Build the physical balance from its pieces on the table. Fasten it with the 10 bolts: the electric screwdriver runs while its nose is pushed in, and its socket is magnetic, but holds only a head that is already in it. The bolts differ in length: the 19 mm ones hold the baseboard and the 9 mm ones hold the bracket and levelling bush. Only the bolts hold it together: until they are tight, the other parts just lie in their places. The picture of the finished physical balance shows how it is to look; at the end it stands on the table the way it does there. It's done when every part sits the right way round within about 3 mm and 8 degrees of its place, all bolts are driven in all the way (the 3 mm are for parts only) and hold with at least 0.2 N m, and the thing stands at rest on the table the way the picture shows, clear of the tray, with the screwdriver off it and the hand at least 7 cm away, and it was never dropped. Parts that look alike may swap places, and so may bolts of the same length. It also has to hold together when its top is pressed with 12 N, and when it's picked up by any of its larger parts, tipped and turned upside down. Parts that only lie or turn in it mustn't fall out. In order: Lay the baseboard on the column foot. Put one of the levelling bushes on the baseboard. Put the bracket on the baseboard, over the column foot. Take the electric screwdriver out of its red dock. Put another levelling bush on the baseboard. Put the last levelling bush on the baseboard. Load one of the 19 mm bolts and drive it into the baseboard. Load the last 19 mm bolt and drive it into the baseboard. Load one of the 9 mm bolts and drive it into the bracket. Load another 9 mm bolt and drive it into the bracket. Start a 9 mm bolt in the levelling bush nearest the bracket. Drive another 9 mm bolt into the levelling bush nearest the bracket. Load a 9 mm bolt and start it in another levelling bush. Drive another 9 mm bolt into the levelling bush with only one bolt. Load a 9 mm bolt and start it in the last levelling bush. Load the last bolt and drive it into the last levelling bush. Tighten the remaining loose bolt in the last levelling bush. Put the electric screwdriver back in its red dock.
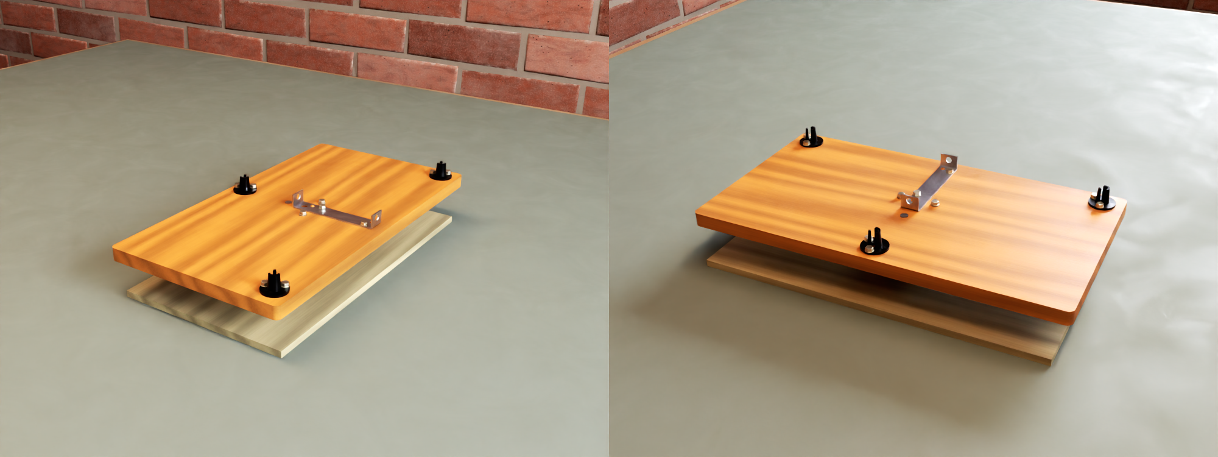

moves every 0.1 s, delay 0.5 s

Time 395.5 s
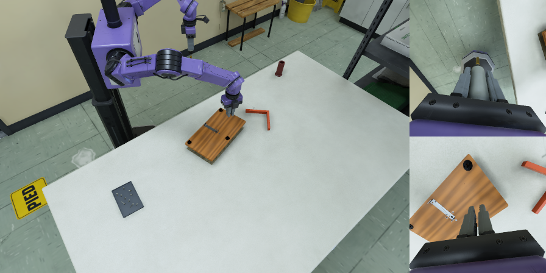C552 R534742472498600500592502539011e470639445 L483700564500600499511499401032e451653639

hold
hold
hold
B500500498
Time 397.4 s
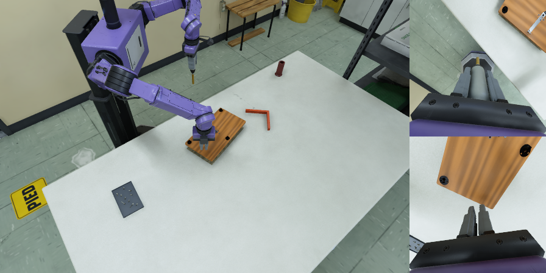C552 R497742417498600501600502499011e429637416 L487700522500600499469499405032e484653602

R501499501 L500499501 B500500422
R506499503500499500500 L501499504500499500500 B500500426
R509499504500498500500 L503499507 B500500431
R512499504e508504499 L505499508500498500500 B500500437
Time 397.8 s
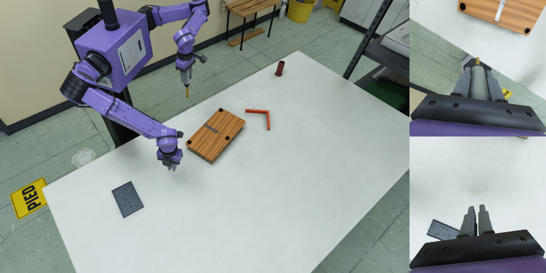C552 R461742391499600501596502472011e396636408 L480701494500600499444499417032e498653573

R515500505500497500500 L507499509500497500500 B500500445
R519500505500496500500 L508499510500496500500 B500500453
R522500504500496500500 L510499511500496500500 B500500461
R525499504500496500500 L511499512500496500500 B500500470
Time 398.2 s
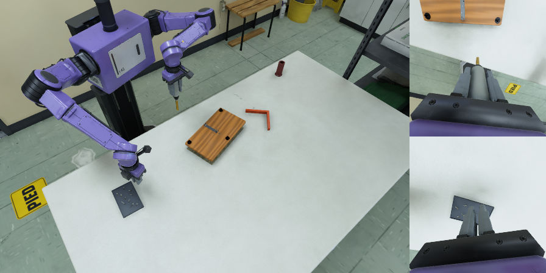C552 R427742377499600502587502450011e367636409 L469701473499600499427499432032e504654547

R526499504500495500500 L512499512500495500500 B500500480
R529499505499495500500 L513499513500495500500 B500500491
R529500505499495500500e519506498 L514499514500495500500 B506500498
R526500505500496500500 L512499513500496500500 B520500501
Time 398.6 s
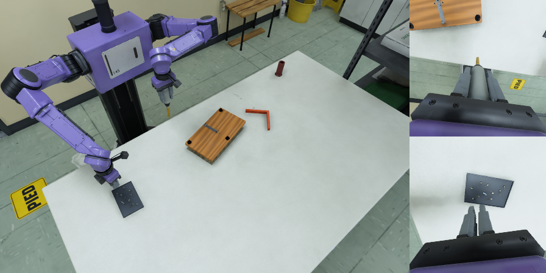C552 R406742373499600502579502439011e350637413 L460701463499600499418499442032e507653530

R519501502500497500500 L509500508501497500500 B534500500
R512503498 L507501500 B542500500
R507504497501499500500 B539500500
L501499500500499500500 B527500500
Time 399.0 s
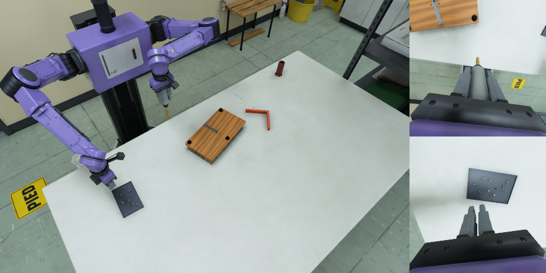C552 R404742373499600502579502439011e350638415 L460701462499600499418499443032e509653527

hold
hold
R495494506 L494496507
R498497502499500500500
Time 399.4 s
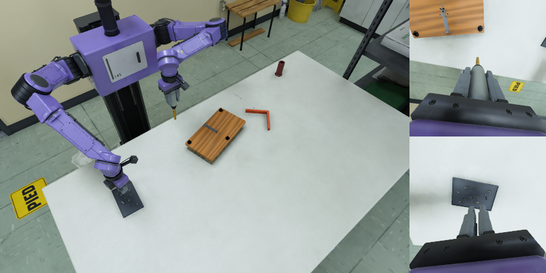C552 R419742365499600501581502442011e362639405 L471701457499600499420499440032e518653522

hold
hold
hold
hold
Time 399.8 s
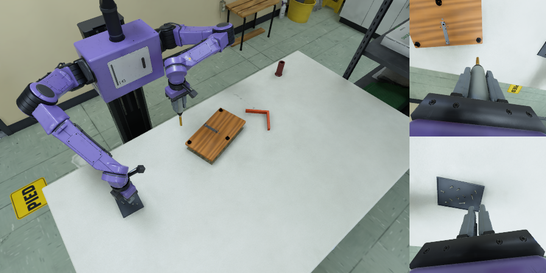C552 R424742360499600502582502442011e367639400 L475701452499600499421499439032e522653518

hold
hold
hold
hold
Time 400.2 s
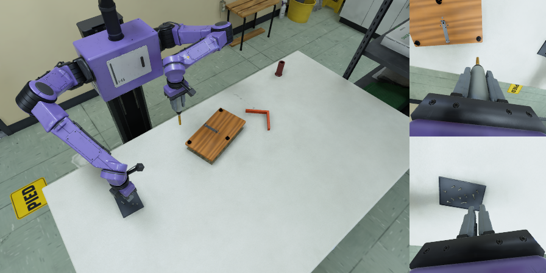C552 R425742359499600502582502442011e367639400 L476701451499600499421499439032e522653517

hold
hold
hold
hold
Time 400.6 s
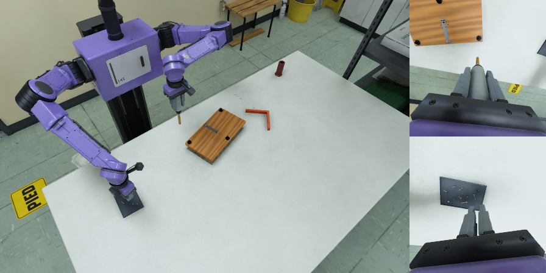C552 R424742360499600501582502442011e367639400 L475700452499600499421499439032e522653517

hold
hold
hold
hold
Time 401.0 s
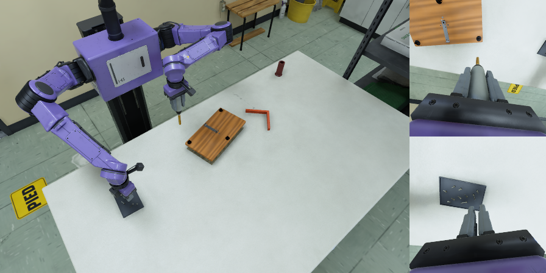C552 R424742360499600502582502442011e367639400 L475700452499600499421499439032e522653517

hold
hold
hold
hold
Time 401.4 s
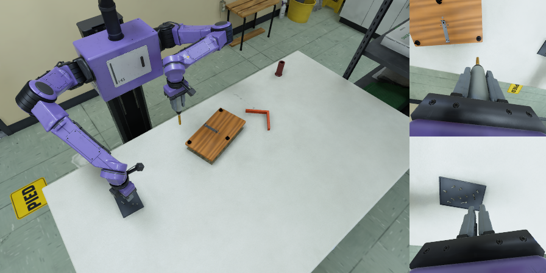C552 R424742360499600502582502442011e367639400 L475701451499600499421499439032e522653517

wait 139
R499505500
R498511500
R497522500500501500500
R496530499
R495536499500501500500
R495536499500501500500e505520493
R495530500
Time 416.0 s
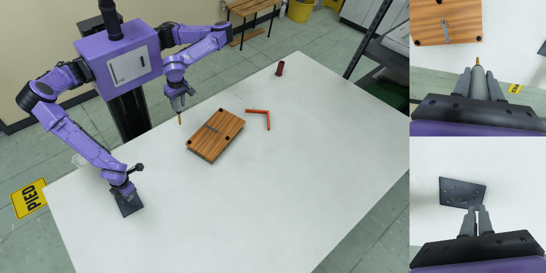C552 R424743360499600502582502442011e368640400 L475701452499600499421499439032e522653517

R495522501
R497513500
R498505500
hold
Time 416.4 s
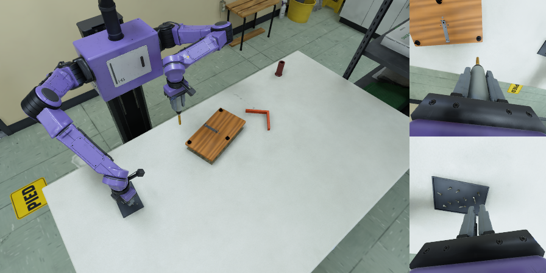C552 R423754359498600502581502441011e370644398 L475701451499600499421499439032e522653517

hold
hold
hold
hold
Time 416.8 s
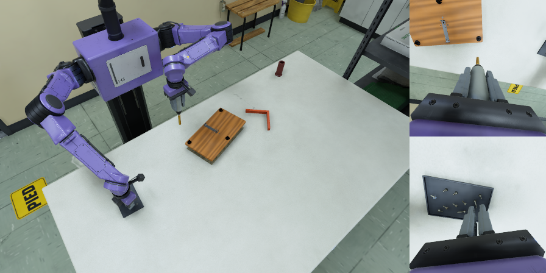C552 R421761359499600502581502441011e371649397 L475701451499600499421499439032e522653517

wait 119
R500501500
R499507501500499500500
R498512501500498500500
R498514502
R499512501
R499509501
R499506500
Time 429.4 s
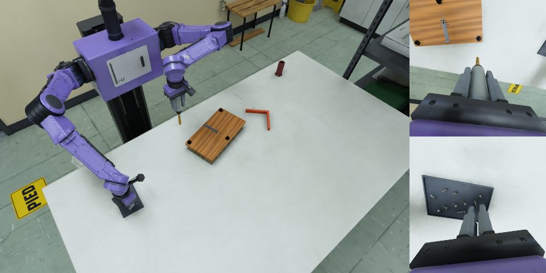C552 R421762359499600502581502441011e371650397 L475701452499600499421499439032e522653517

hold
hold
R500500500500499500500
hold
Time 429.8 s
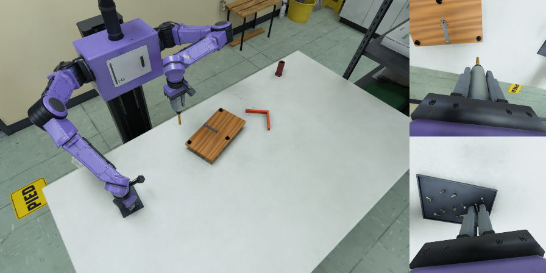C552 R420767360499600502582502442011e372652396 L475701451499600499421499439032e522653517

hold
hold
hold
hold
hold
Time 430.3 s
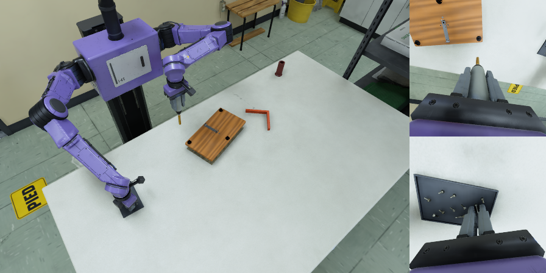C552 R420767360499600502582502443011e372653396 L475701452499600499421499439032e522653517

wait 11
R500500501500500500497
hold
R500500500500500500497
hold
hold
hold
hold
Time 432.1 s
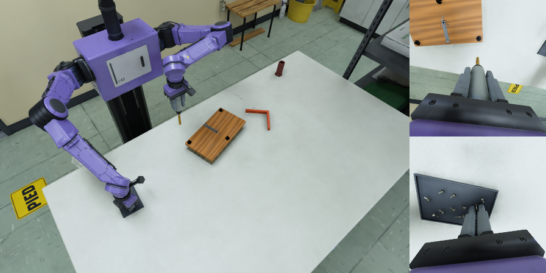C552 R420767360499600502582502443005e372653396 L475701452499600499421499439032e522653517

R500500500500500500509
hold
hold
hold
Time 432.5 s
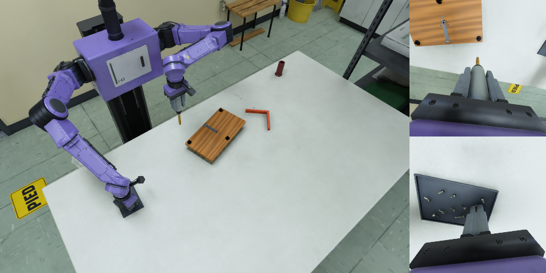C552 R420767360499600502582502443002e372653396 L475701452499600499421499439032e522653517

hold
hold
hold
hold
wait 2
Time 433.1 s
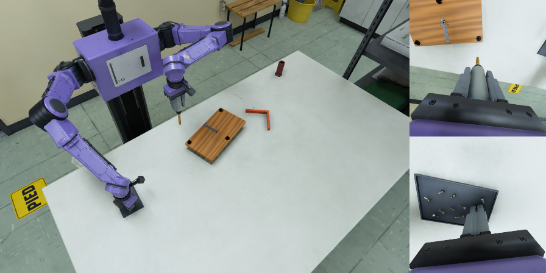C552 R420767360499600502582502443003e372653396 L475701452499600499421499439032e522653517

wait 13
R500498501 L498499499
R500489502 L493498495
R500481505501501498500 L485497489
R502479516507502494500e477491500 L476497483
R504483528514503490500 L468497478
R506487538519504486500 L462497473500501499500
R508488542522504484500 L460497470e473495460
R509490544522505483500 L459496469499501500500
R509491544522505483500 L460496470
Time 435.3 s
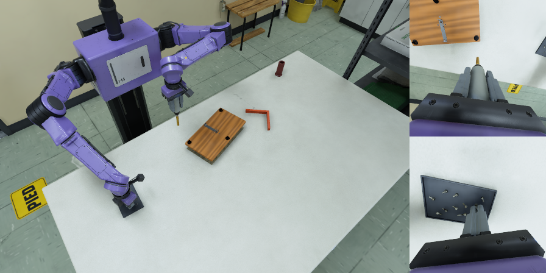C552 R421762362501600504582501442003e369649396 L471700448499600499421499439032e520651512

R509491543521505482500e462524500 L462496472499501500500
R509489543521504481500 L466497475
R509488542521504481500 L473497481
R509488542521505481500 L482498487
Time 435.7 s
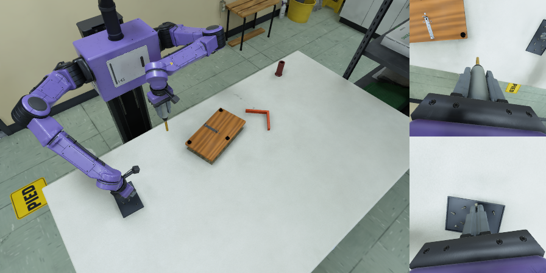C552 R424758375517595524579501439003e359651396 L459699439500600500420500439032e513649502

R509488542521505481500 L491498494
R509488542520505480500
R509487542520505480500
R509486540520505480500
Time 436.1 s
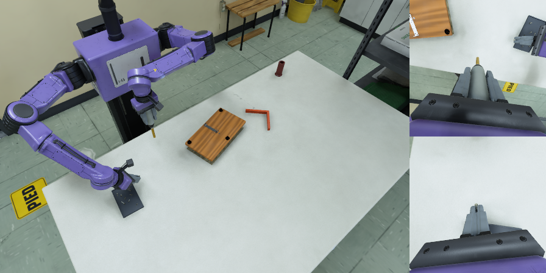C552 R428755391539580546576500435003e346658395 L445699429500600500420500440032e501648490

R510486538519505480500
R512486535518505479500
R515487531517505480500
R517488526516505482500
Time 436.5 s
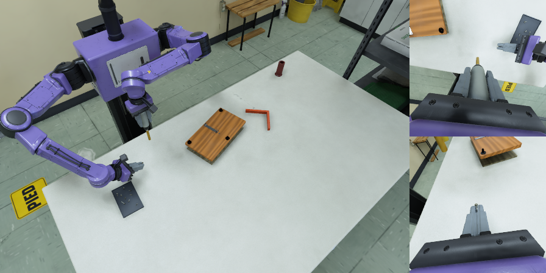C552 R432749409560551561571499430003e335669397 L442698427500600499420499440032e496647487

R516491518513504486500
R513494511509503490500
R507497506
R503498503
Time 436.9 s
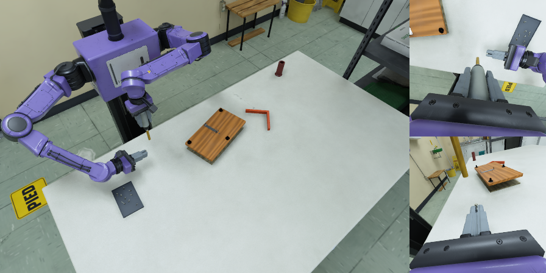C552 R436744420572524565567499426003e332675399 L442698427500600499420500440032e496647487

R500499501500500499500 L500499500
hold
hold
hold
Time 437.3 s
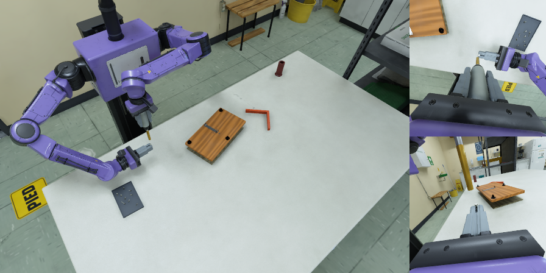C552 R442740427577502564564499423003e335683398 L442698427500600499420500440032e496647487

hold
hold
hold
hold
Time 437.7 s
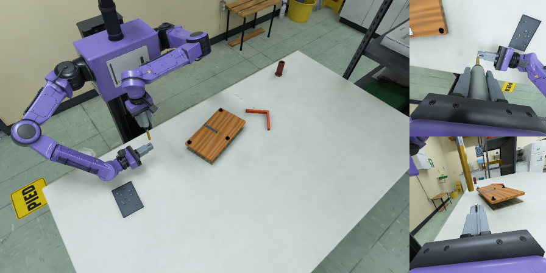C552 R442740427577500564564498423003e335684398 L442698427500600499420500440032e496647487

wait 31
L500500500
L501506499
L501512498e502511496
Re499502501 L500515497
L500513497
L499510498
L499506499
L499505501
L500505501
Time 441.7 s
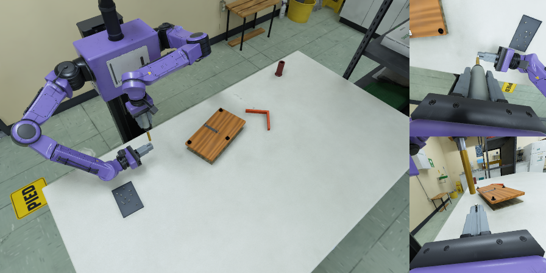C552 R442740427577500564564498423003e335683398 L442700426500600499420500440032e497649486

L500506501
R501498500500500500509 L500506500
L501505501
hold
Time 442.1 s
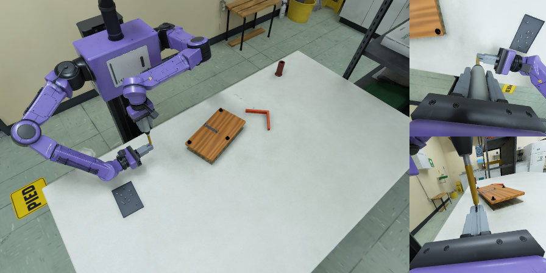C552 R442740427577500564564498423003e335684399 L442705425500600499420500440032e497652485

R500498501
L501503501
L501503501
hold
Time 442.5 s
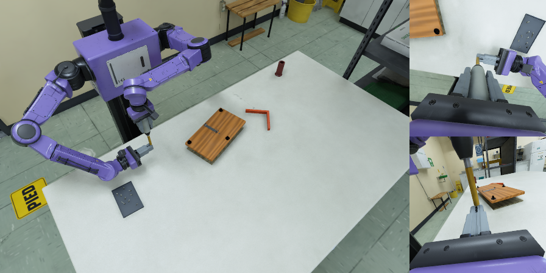C552 R442741427577501564564499423003e335684398 L442706425500600499420500440032e497653485

hold
hold
L500502500
hold
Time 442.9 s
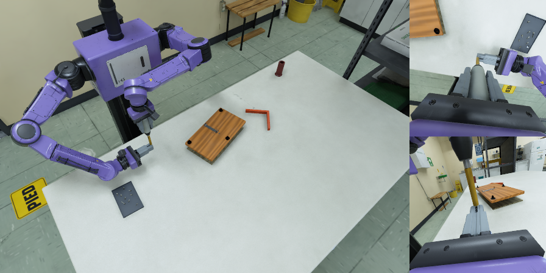C552 R442741427577502563564499423003e335684398 L442707426500600499420500440032e497653485

hold
hold
L500501501
L500499501
L500498501
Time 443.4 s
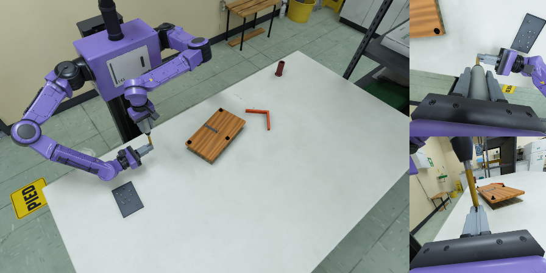C552 R442740427577501564564499423003e335684398 L442707426500600499420499440032e497653485

L500498501
hold
hold
hold
hold
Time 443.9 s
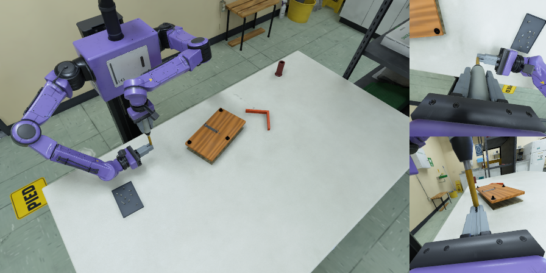C552 R442740427577501564564498423003e335684398 L442706426500600499420500440032e497652485

hold
hold
hold
hold
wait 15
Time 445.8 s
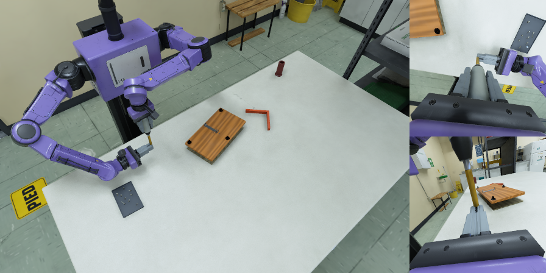C552 R442740427577501564564498423003e335684399 L442706426500600499420499440032e497652485

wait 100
R500499500500500500514
R500499500500500500507
R500500500500500500497 L500499500
R500500501500500500497
hold
hold
hold
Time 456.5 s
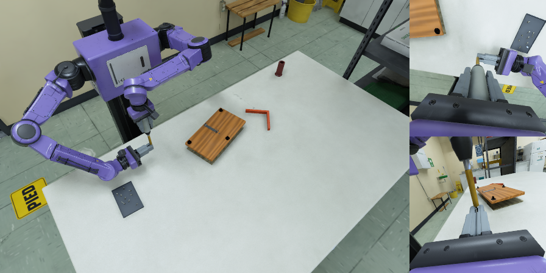C552 R442740427577501564564498423017e335684398 L442706426500600499420500440032e497652485

R500500500
hold
hold
hold
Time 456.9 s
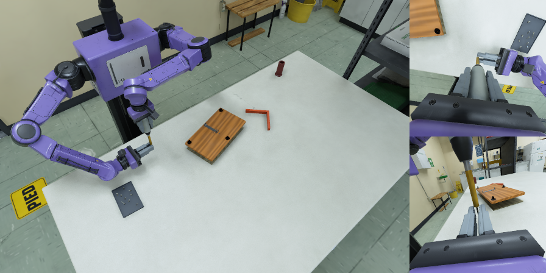C552 R442740427577501564564498423011e335684399 L442706426500600499420500440032e497652485

R495501497 L500494501
R488502491 L500487501
R482504485498492502503 L504482503
R480505484494481506500 L510483505
R481506486489467509500 L523490510e518498514
R483506487484458511500 L536499517
R484506487480452510500e561485486 L547505522
R485505486478450509500 L550508525
R484504483477450505500 L552507526
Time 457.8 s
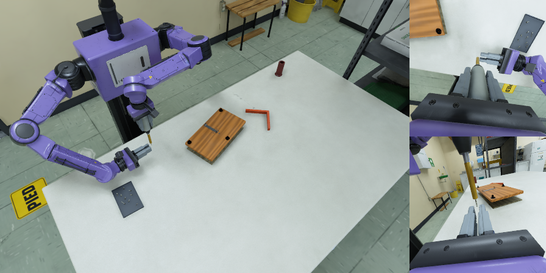C552 R438741423574502568568498426013e335682398 L443702426500600499420500440032e498649487

R483503480476450502500 L552507525e532511539
R484504478477449497500e552484505 L554507525
R486504476477449494500 L555508525
R488505474479449491500e529487506 L555508526
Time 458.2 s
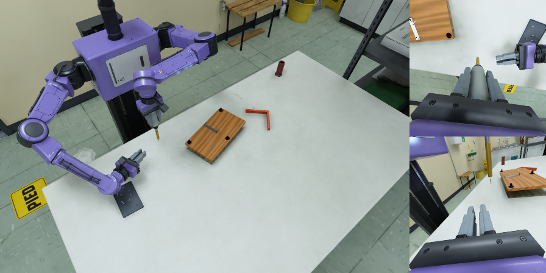C552 R431743419538521590592498462013e349678394 L453701431500600498420499440032e506651493

R489503473480449488500 L554507526
R491504473483449485500 L552508526
R493503472485450482500e489493498 L552508526e513514542
R495503472489450480500 L553508525
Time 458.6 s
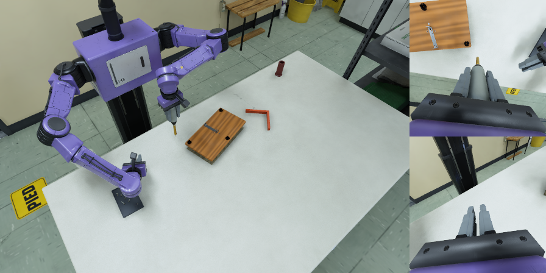C552 R423746411481548585597498523013e370672393 L472704440500600498420499440032e518655507

R497503473492450479500e465506494 L553508525
R499502475495450478500 L550508524
R501502476498450477500 L546508521
R502501477502450477500e449517500 L534510515
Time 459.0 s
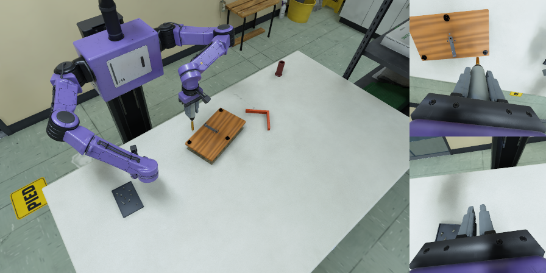C552 R419748399445573540559499581013e376667395 L495708450500600498420499440032e527660527

R502501479506451478500 L520514508e501509510
R501501481509451480500e450518506 L507513502
R500499482512451481500 L502506499e501499501
R499501485515450483500e464513509 L499503500
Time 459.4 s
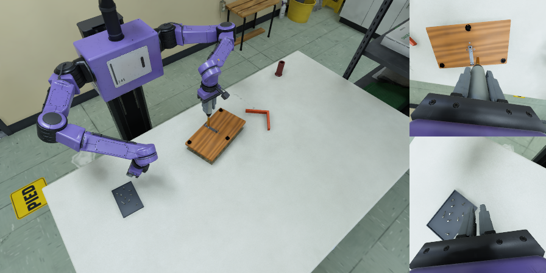C552 R419749390452588504508499600013e367668393 L512711458500600499420499440032e529664538

R499499486517450485500
R497501488519451489500
R496500488521451492500e505509500
R495499489522451495500
